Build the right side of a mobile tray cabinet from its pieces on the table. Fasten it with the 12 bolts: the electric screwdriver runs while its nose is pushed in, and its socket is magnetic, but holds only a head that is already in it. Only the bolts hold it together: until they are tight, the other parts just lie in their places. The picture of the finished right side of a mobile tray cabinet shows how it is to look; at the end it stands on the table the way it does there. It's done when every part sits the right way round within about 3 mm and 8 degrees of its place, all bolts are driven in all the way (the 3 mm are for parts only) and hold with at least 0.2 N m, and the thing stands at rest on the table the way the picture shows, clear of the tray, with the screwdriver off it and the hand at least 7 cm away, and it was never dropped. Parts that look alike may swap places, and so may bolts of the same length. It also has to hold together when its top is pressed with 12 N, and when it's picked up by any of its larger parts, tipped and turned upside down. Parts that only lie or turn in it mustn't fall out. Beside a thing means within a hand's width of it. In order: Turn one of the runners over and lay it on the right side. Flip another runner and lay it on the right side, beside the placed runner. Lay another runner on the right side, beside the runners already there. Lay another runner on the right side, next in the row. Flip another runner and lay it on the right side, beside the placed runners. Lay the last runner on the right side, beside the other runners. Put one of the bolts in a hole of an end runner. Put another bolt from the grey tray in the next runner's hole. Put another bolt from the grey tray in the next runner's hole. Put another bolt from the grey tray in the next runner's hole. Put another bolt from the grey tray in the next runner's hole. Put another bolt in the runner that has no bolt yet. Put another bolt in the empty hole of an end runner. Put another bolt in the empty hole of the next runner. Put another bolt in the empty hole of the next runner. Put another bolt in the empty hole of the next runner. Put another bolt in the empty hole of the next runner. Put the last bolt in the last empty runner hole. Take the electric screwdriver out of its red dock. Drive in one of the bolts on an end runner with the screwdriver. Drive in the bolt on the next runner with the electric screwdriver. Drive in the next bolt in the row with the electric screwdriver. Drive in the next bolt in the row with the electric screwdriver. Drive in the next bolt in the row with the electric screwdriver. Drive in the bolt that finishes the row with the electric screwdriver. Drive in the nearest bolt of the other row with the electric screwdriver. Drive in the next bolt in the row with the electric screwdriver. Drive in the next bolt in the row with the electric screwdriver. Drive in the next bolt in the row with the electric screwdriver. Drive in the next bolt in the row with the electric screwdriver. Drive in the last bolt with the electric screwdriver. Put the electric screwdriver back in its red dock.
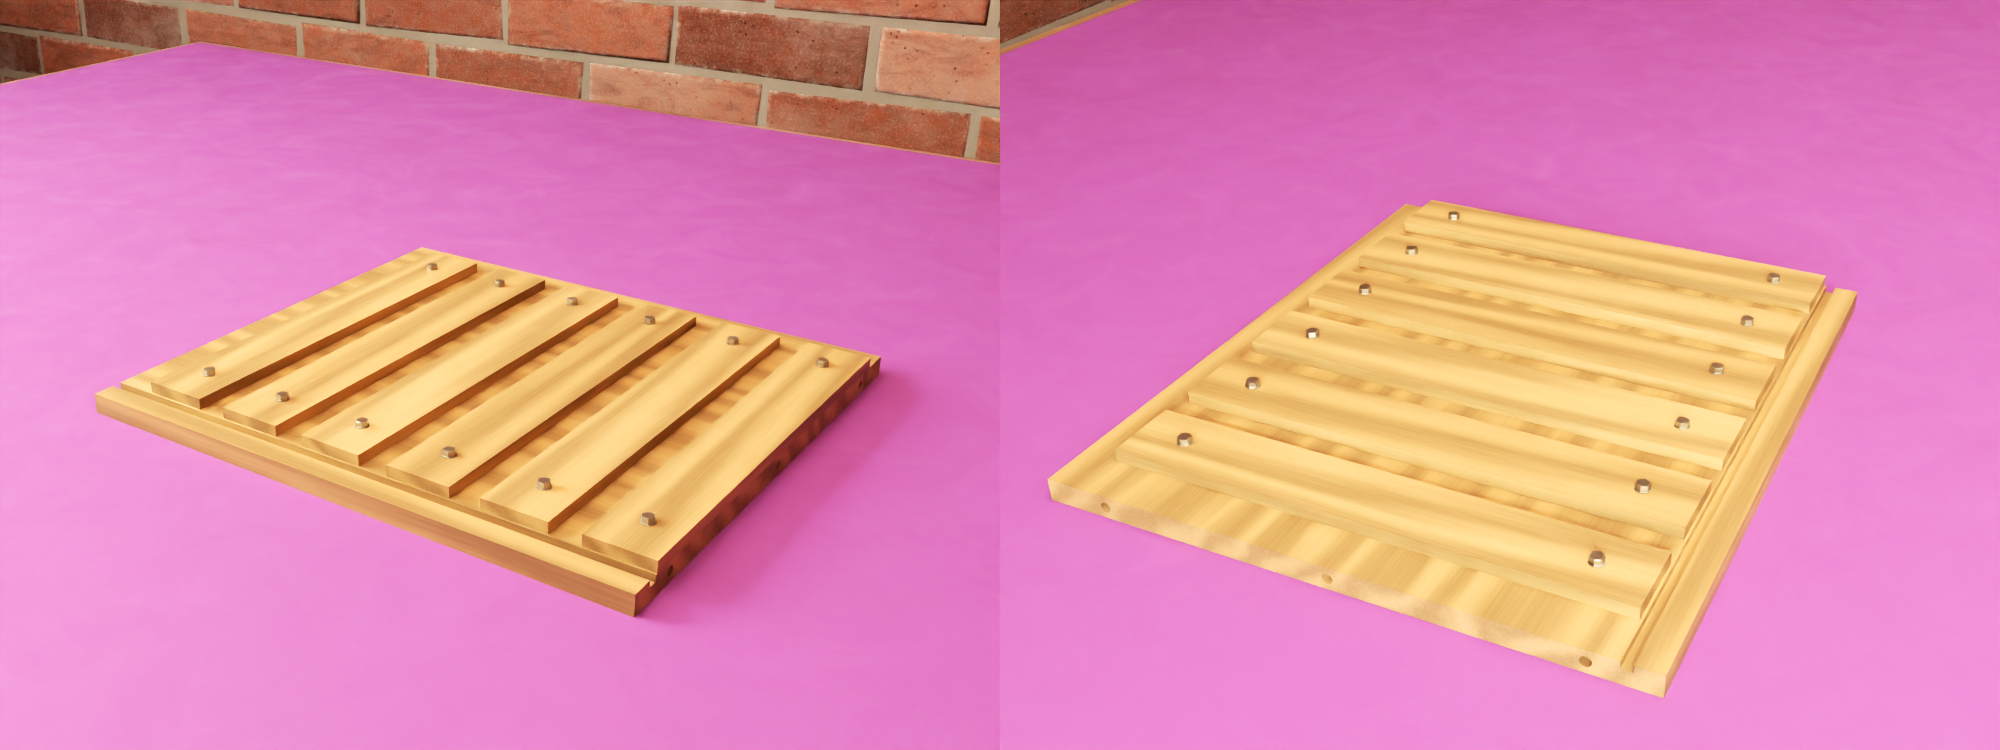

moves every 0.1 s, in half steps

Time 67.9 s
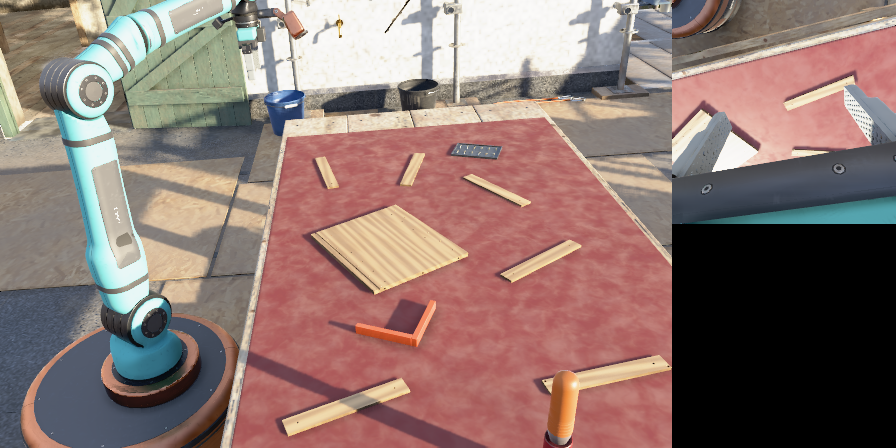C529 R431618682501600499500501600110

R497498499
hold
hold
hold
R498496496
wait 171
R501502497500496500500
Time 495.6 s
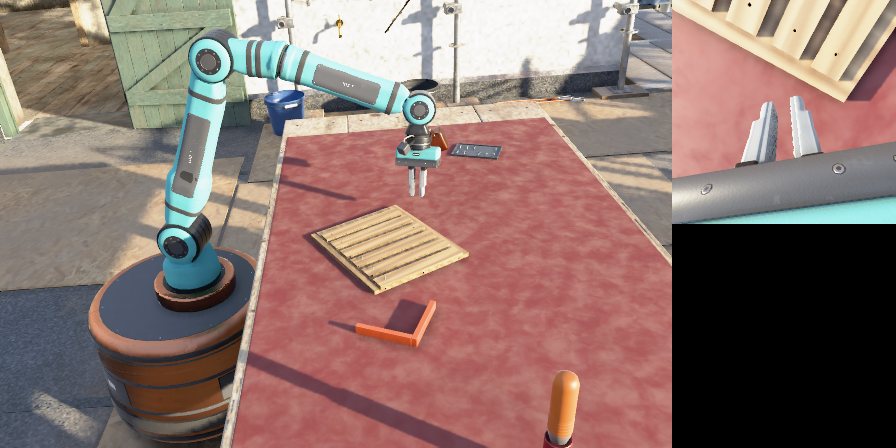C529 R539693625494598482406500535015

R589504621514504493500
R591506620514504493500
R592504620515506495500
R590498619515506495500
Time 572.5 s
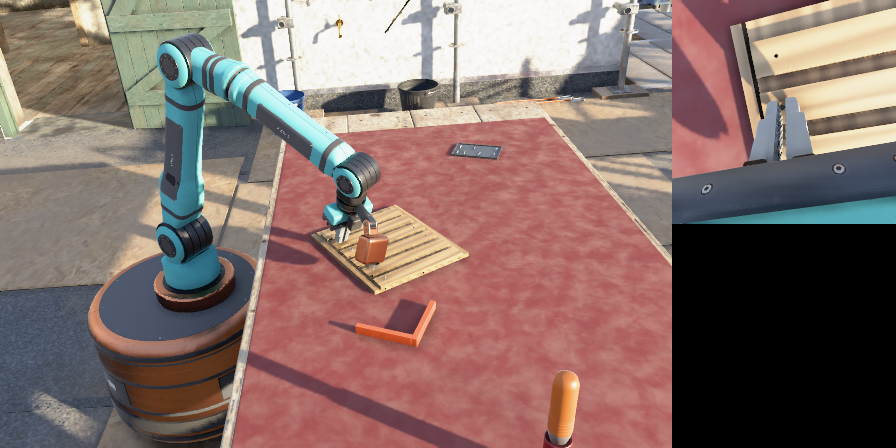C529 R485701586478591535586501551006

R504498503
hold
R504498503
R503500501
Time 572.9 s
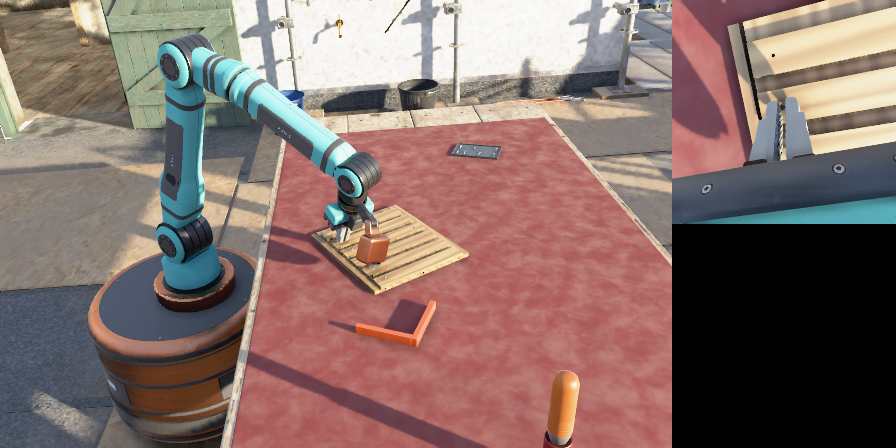C529 R485701586478591535586501551006

R502498499
hold
R502498499
R501498497
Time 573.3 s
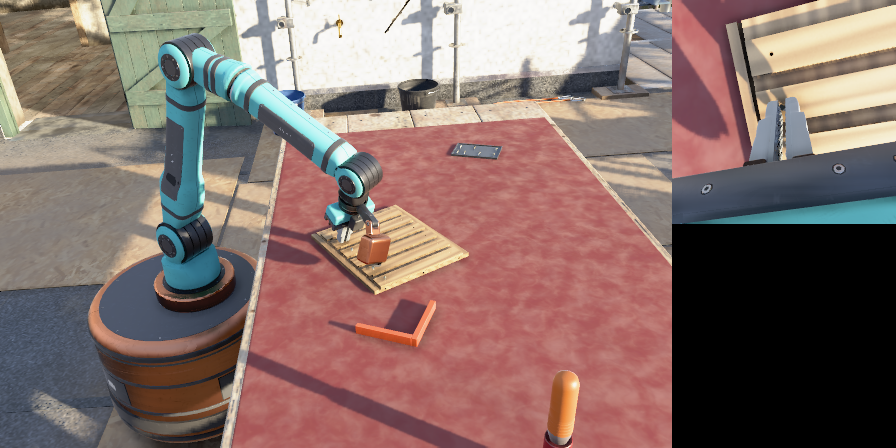C529 R486701586478591535586501551006

hold
R499500498
hold
R499498498
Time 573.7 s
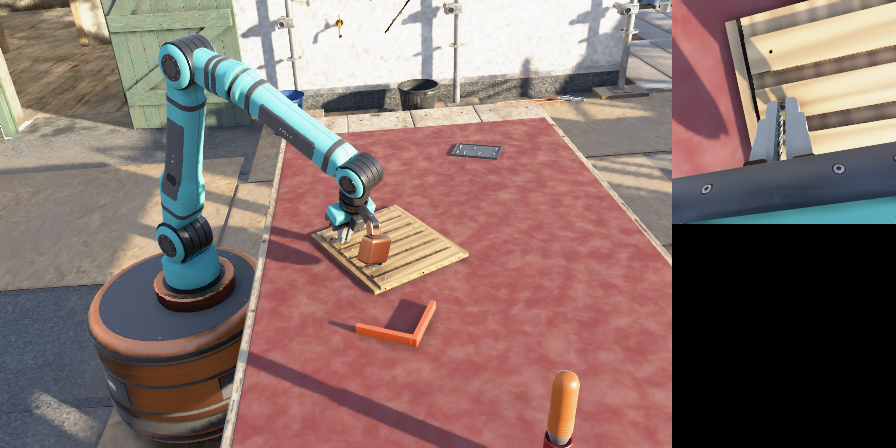C529 R486701585478591535586501551006

R498498496
hold
R496500497
hold
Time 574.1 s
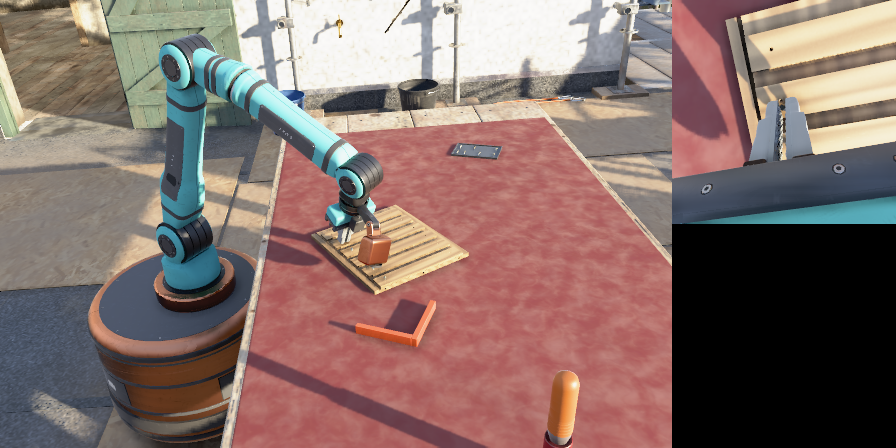C529 R486701585478591535586501551006

R496498497
hold
R495498498
R495498498
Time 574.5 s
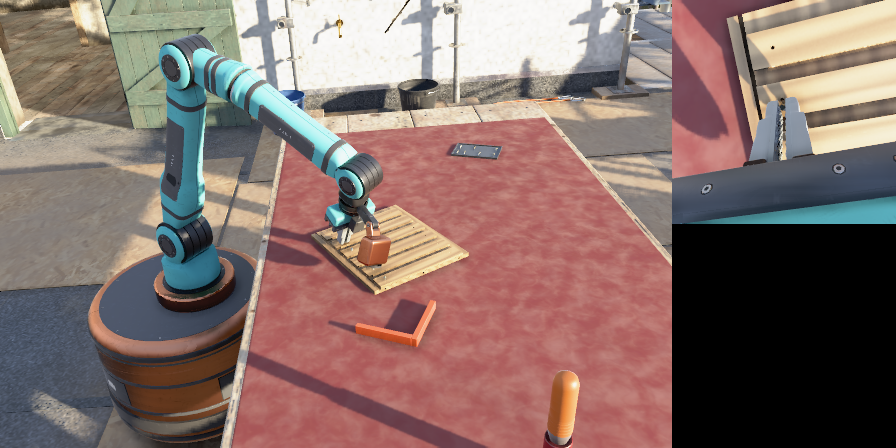C529 R486701584478591535586501551006

hold
R494500501
hold
R495498503
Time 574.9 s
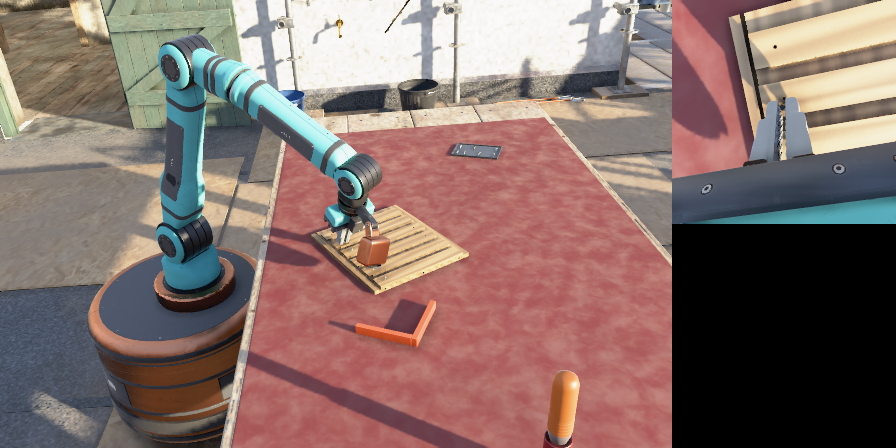C529 R485701584478591535586501551006

hold
R494498501
R493498504
hold
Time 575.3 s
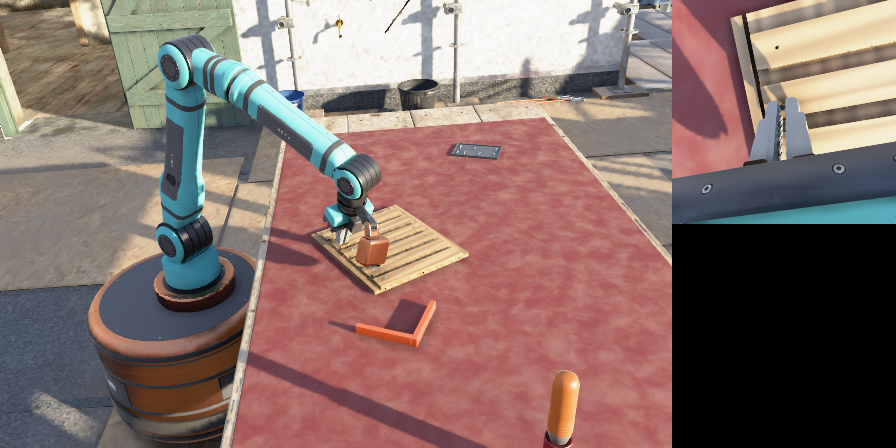C529 R485701584478591535586501551006

hold
hold
R496498504
hold
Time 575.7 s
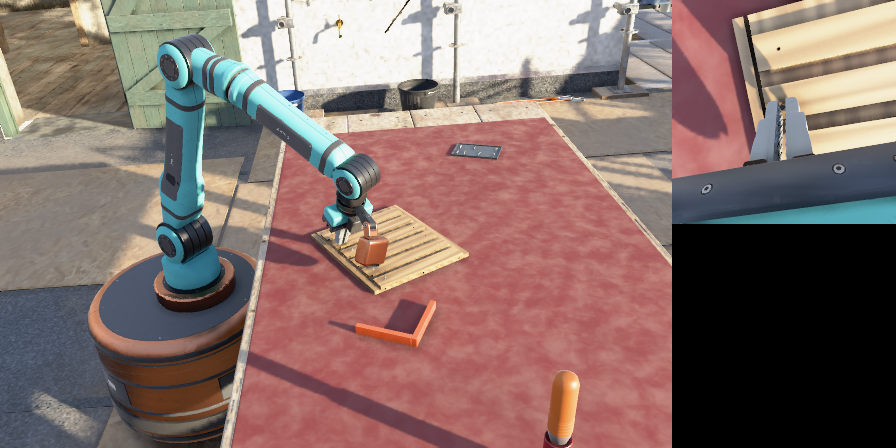C529 R484701584478591535586501551006

R496498506
hold
R498500505
R498498505
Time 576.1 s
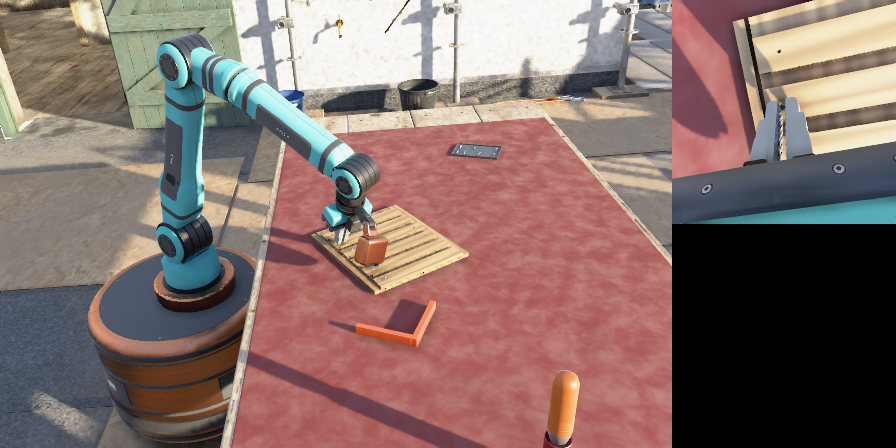C529 R484701585478591535586501551006

R497498508
R499498507
hold
R501498506
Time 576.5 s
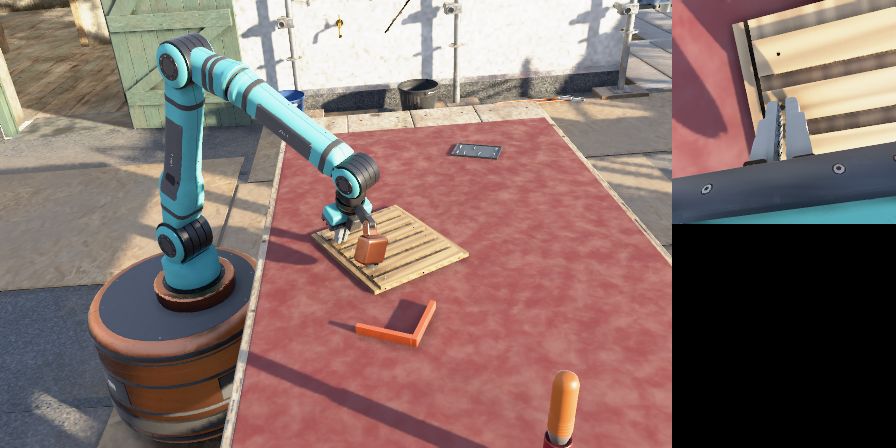C529 R484701585478591535586501551006

hold
R502498504
hold
R503498501
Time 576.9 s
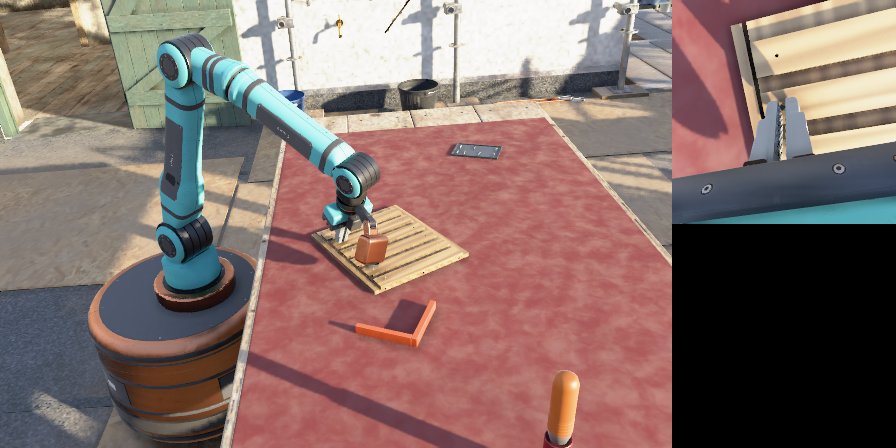C529 R484701586478591535586501551006

R504498503
R503498501500500500500
R503500501
R502498499
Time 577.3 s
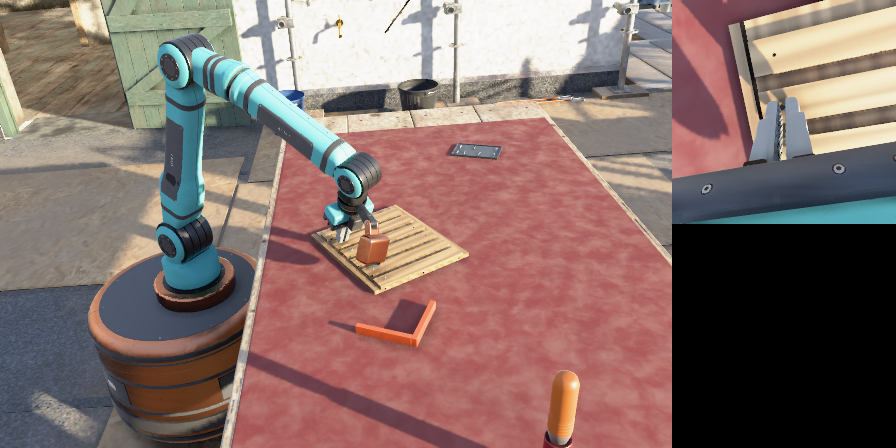C529 R485701586478591535586501551006

R501498497
R501498497
R498498496
R496500497
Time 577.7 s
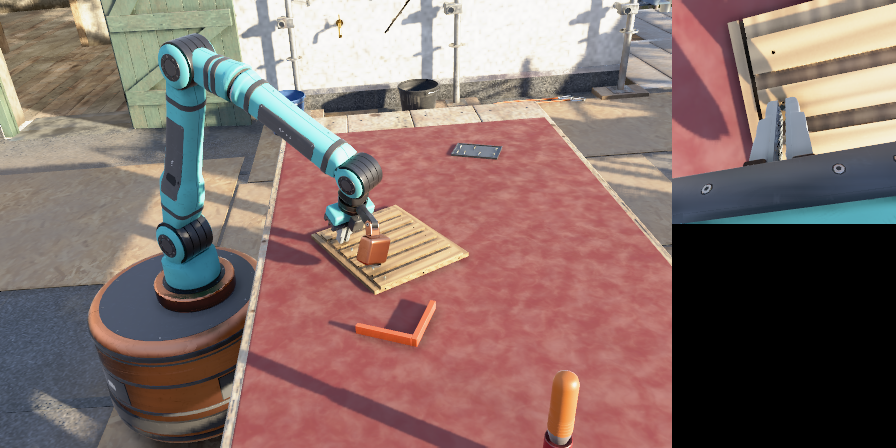C529 R485701585478591536586501551006

R495498498500502500500
R495498503500504500500
R496500502
R496498502500498500500
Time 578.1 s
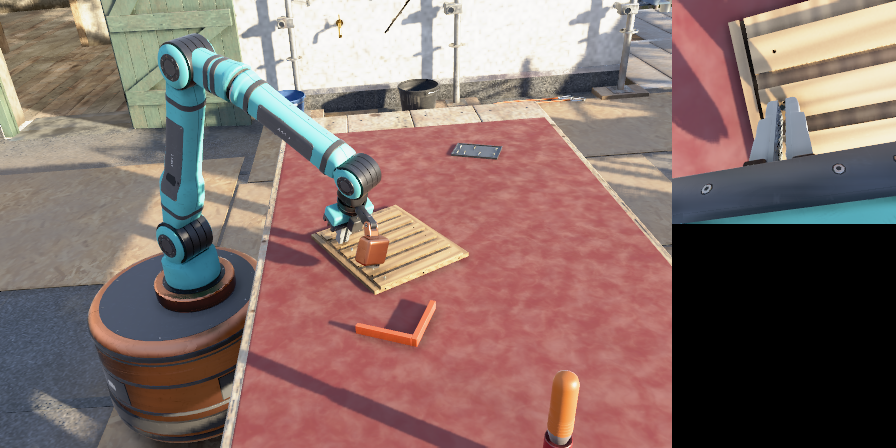C529 R485701585478591536587501550006

R496498502500494500500
hold
R499498503498500501500
R499500503498506501500
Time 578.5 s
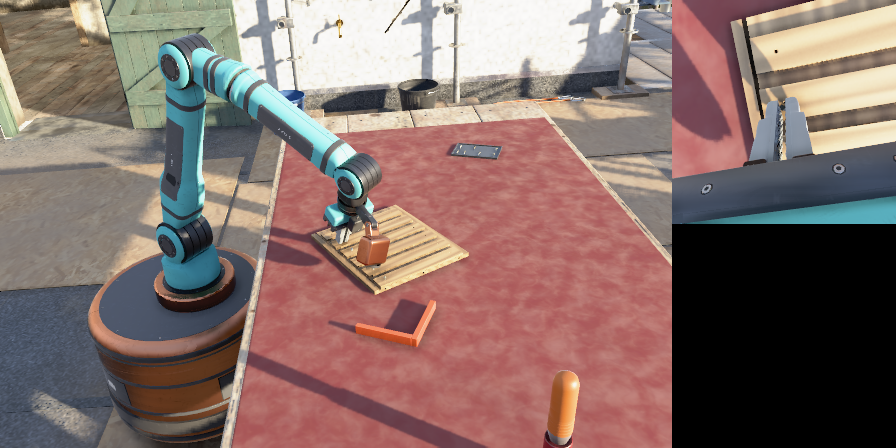C529 R485701585477591536586501551006

hold
R499498503500502500500
R499498503499494498500
hold
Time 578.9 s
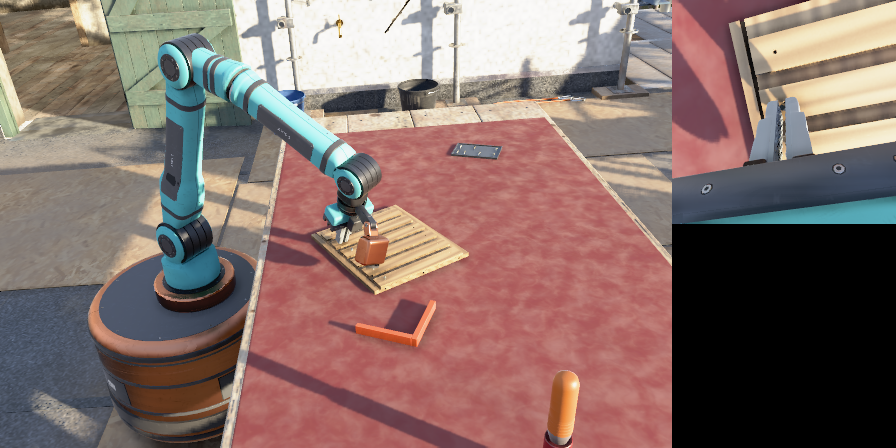C529 R485701585478591536587502550006

R499498503499496498500
R502498504500504500500
R501498502500508500500
R499500503500504500500
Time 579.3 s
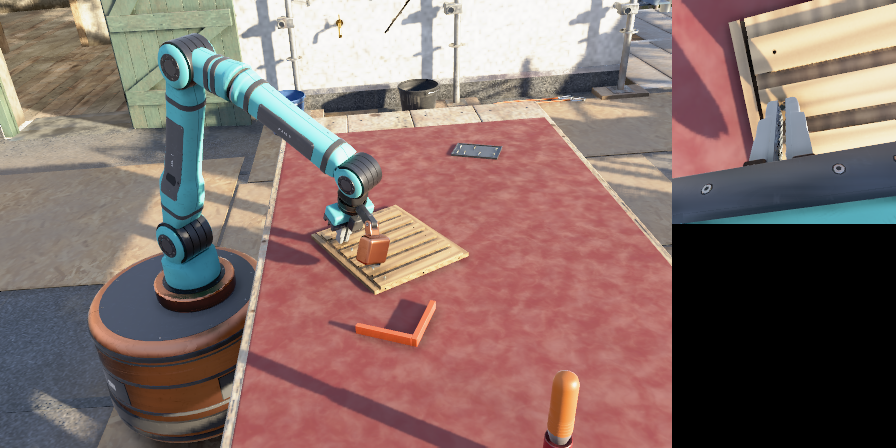C529 R485701585478591535586502551006

R498498501500498500500
R497498499500492500500
hold
hold
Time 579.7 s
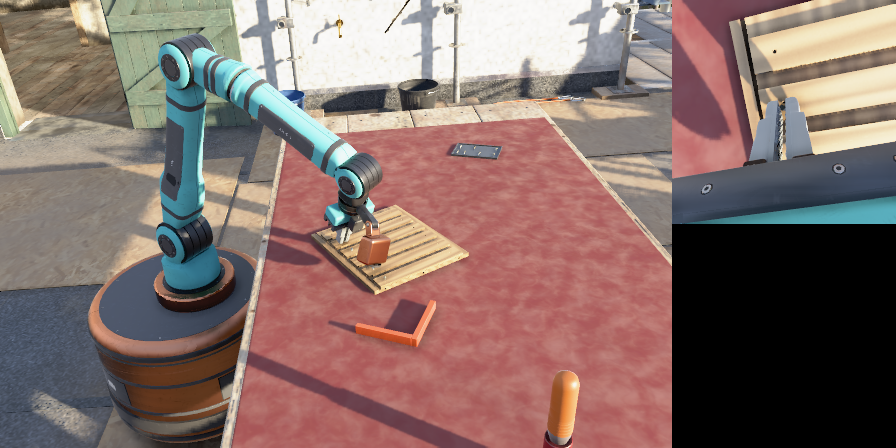C529 R485701585477591535586501551006

hold
hold
hold
hold
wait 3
